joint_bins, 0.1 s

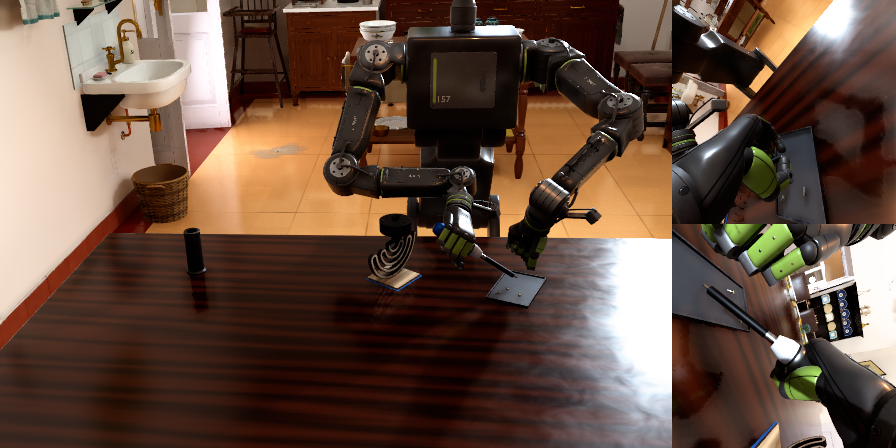R joints 41 17 -84 104 -18 -94 52, 465 -41 54, 40 -44 -80, 90 34 26, 0, tips 35 63 103, 20 37 69, 5 35 69, -9 31 65, -22 30 62. L joints 78 25 -104 67 115 -86 -144, 455 137 47, 10 -17 -98, 99 3 10, 0, tips 17 -36 106, 18 -58 108, 6 -44 74, -10 -40 66, -21 -39 60. Torso joints 431. Base. Camera 1986 -103 828, -91 -11 -40, -11 99 -4

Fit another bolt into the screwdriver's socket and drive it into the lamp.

131 131 129 133 133 127 122 0 128 128 128 128 128 128 128 128 128 128 128 128 128 128 128 128 128 128 128 128 128 128 1 128 128 128 128 128 128 128 128 128 128 128 128 128 128 128 128 128 128 128
